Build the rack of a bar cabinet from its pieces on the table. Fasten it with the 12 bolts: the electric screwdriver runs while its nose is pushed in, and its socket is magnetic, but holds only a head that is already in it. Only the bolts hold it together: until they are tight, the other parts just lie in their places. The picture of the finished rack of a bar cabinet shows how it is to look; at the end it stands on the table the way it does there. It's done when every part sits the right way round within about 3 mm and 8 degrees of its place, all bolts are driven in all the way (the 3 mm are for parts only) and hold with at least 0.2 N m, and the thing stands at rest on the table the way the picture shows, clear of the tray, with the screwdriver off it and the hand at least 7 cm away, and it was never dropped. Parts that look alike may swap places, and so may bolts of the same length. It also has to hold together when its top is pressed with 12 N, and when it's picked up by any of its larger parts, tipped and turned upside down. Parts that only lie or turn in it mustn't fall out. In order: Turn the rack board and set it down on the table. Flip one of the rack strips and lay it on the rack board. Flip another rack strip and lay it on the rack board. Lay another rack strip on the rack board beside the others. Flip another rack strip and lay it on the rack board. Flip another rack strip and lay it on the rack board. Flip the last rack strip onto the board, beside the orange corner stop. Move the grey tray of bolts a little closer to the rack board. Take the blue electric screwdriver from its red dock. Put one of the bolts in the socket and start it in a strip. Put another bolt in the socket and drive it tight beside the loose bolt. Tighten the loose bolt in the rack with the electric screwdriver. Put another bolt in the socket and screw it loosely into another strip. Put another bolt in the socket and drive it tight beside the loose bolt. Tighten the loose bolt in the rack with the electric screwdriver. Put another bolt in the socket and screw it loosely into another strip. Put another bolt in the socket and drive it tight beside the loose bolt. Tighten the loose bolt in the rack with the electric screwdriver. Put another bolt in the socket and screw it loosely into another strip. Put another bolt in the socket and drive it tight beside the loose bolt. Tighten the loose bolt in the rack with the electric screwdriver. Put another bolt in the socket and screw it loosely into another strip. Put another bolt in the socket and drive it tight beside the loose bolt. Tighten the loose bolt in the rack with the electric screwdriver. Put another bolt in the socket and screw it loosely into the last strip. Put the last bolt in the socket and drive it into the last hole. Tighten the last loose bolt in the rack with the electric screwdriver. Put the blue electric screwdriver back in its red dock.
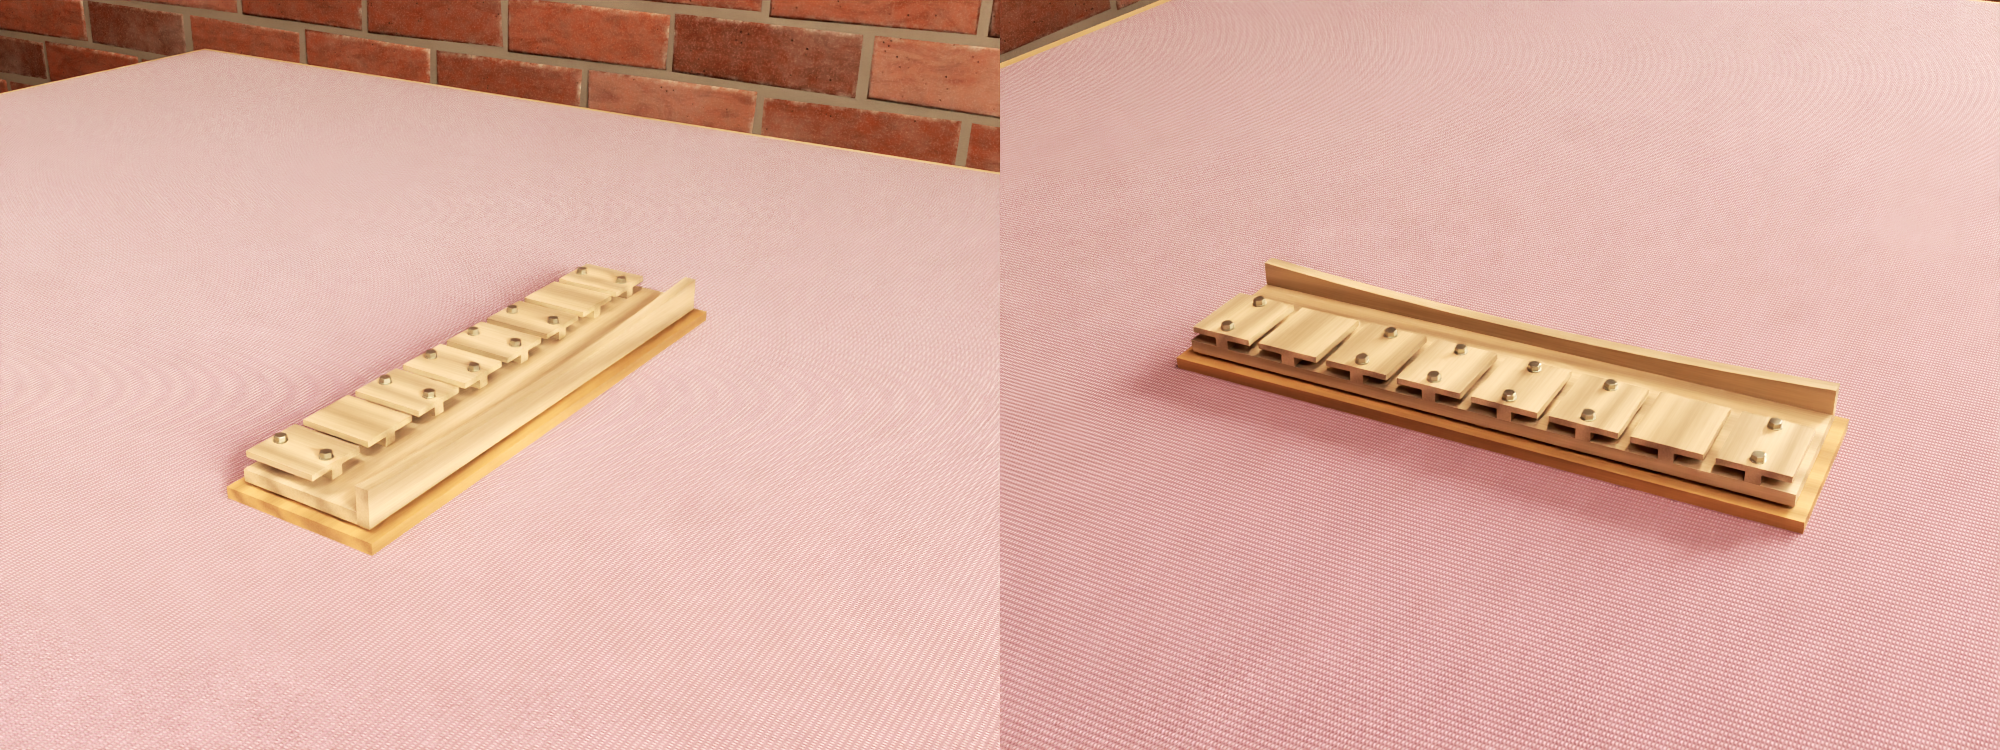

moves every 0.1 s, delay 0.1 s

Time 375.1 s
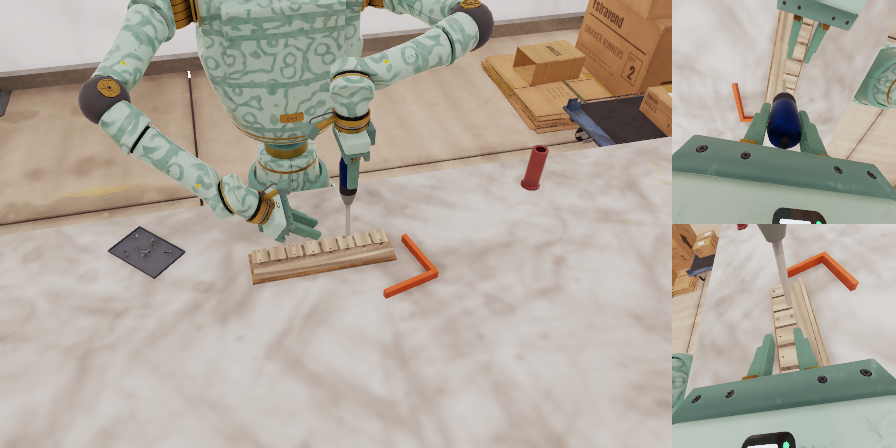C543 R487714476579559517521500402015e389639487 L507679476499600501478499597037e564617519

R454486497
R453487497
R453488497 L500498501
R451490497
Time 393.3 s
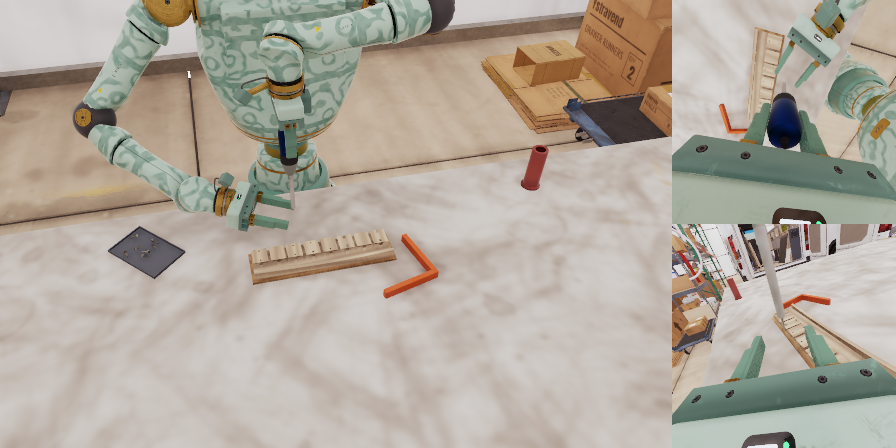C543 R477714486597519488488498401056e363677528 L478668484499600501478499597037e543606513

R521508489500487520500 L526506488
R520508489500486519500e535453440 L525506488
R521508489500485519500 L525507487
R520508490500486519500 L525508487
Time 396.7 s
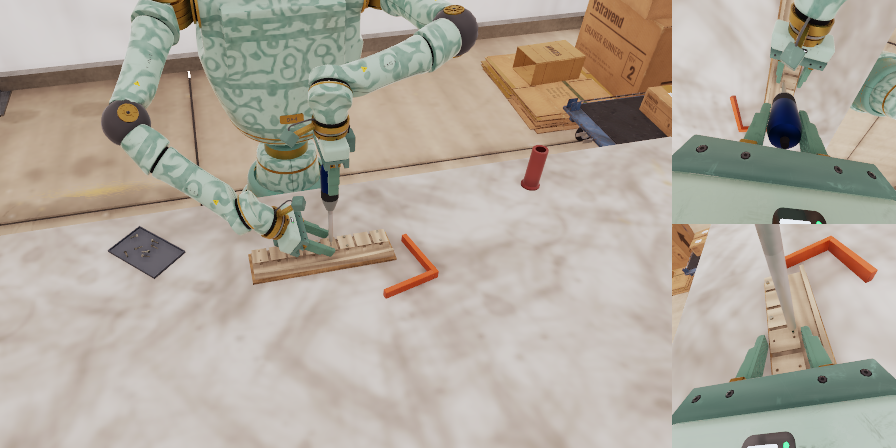C543 R497727478579559517521499402047e397654490 L497682474499600501478499597037e556618515

R500500501500500500460
R500499501500500500490
R500499501500500500490
R500499500500500500490
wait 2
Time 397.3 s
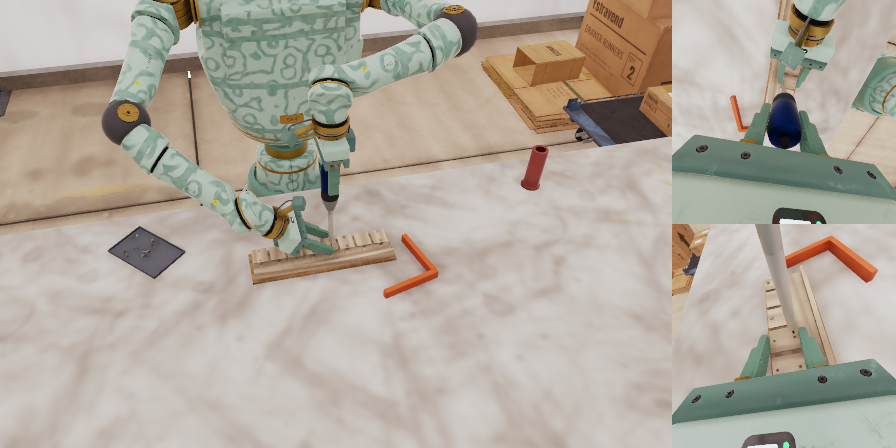C543 R497727478579559517521500402040e397654490 L497682474499600501478499597037e556618515

hold
hold
hold
hold
hold
hold
hold
hold
hold
hold
hold
hold
hold
hold
hold
R499500501
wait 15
L499501500
L498506500
L498508501
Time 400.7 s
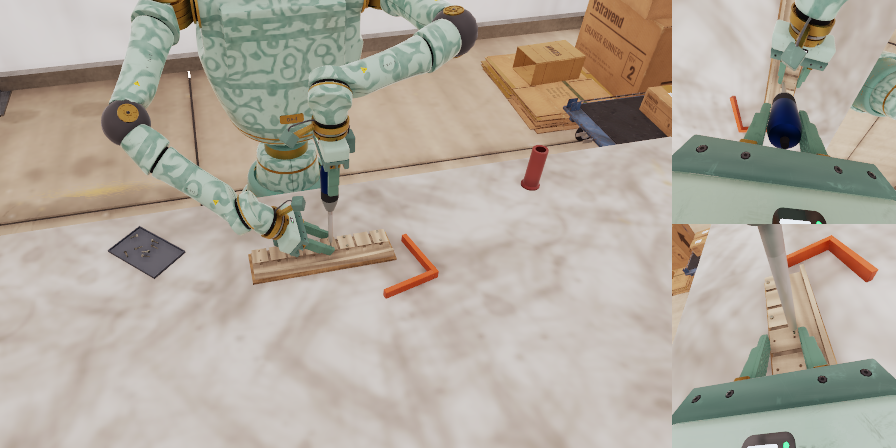C543 R497727478579559517521500402040e396654490 L497682474499600501478499597037e556619515

L499504501
hold
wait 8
L499499501
L499501501
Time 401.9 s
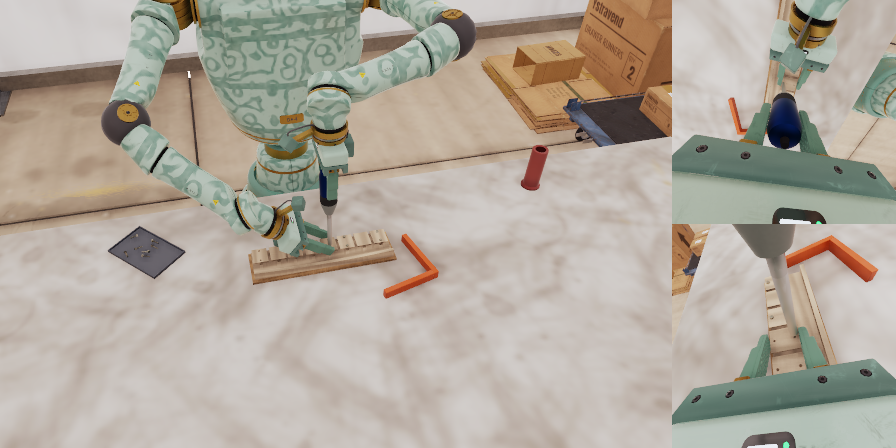C543 R497727478579559517521500402040e396654490 L497685474499600501478499597037e555620515

L500503501
L500503500
L500503501
L500503501
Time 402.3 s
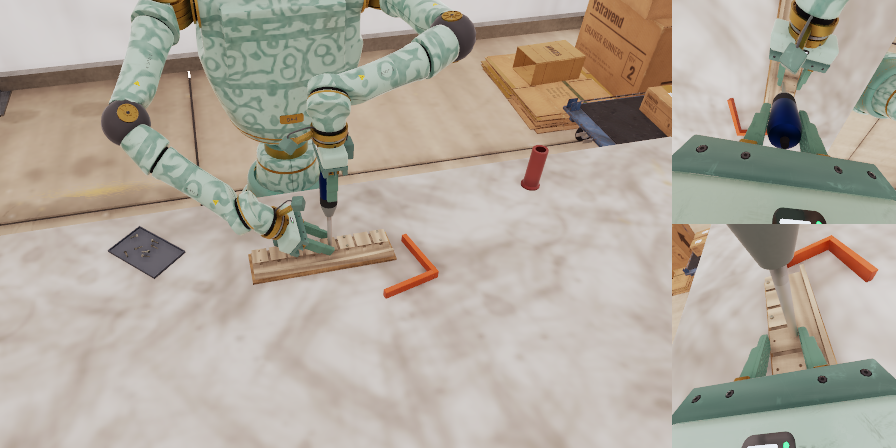C543 R497727478579559517521500402040e396654490 L497686474499600501478499597037e555621514

L500503501
hold
L500503500
hold
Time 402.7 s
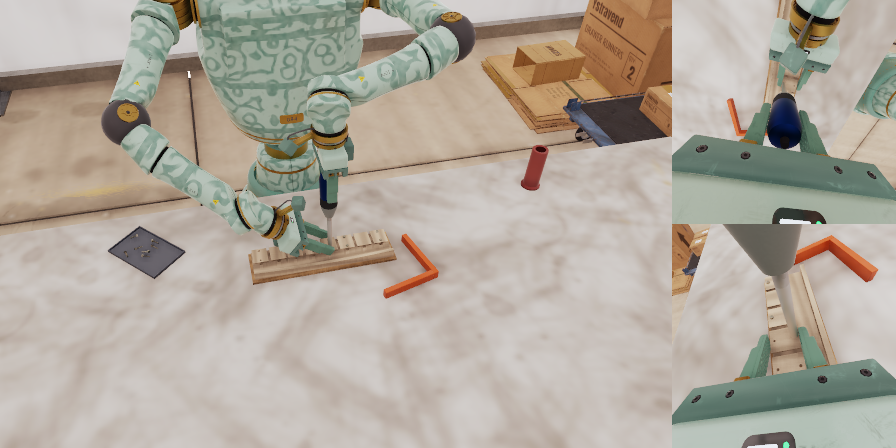C543 R497727478579559517521500402040e397654490 L497687474499600501478499597037e555622514

hold
hold
L499503501
hold
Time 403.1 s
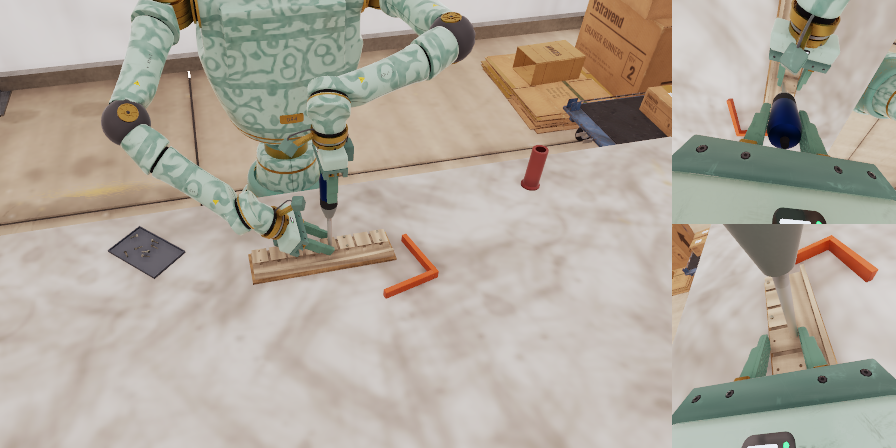C543 R497727478579559517521500402040e396654490 L497687474499600501478499597037e555622514

hold
hold
hold
hold
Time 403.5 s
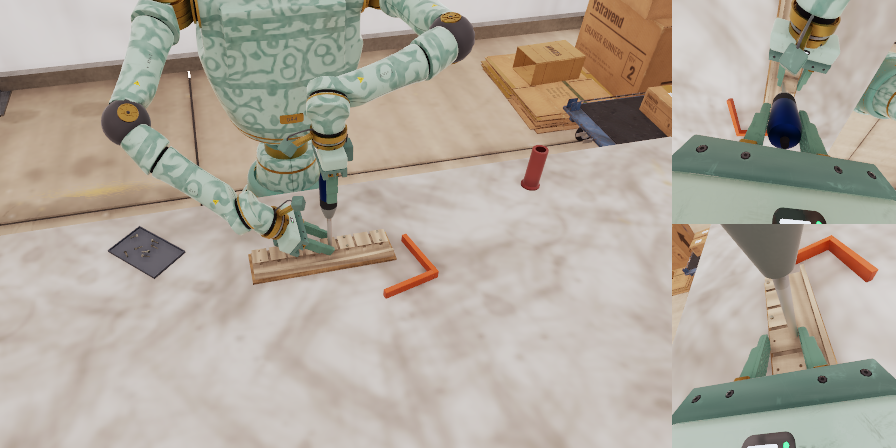C543 R497727478579559517521500402040e396654490 L497687474500600501478499597037e555622514

hold
L500503500
hold
hold
